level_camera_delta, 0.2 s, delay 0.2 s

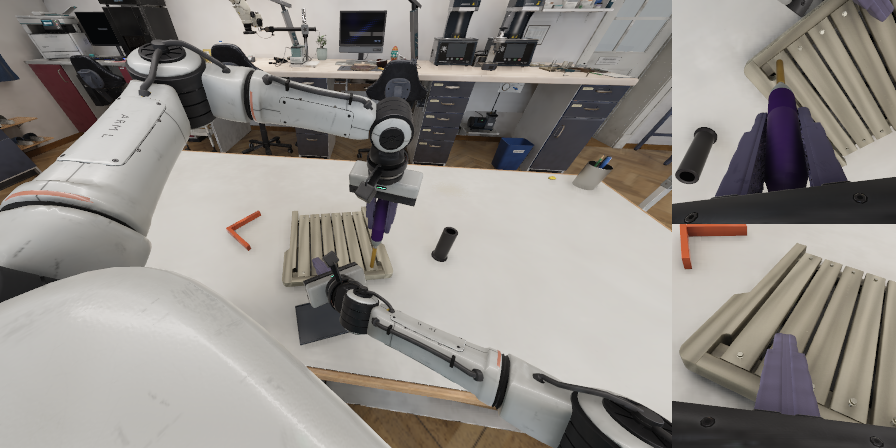R -53 504 393, -36 49 79, 91 0 42, 0. L 106 366 402, 9 97 22, -92 0 39, 30. Base. Head 38 42. Camera 1307, 0 67 74, 100 0 0

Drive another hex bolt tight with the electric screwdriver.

R504516499496501498501 L493478502500500500490 B500500500 E501500
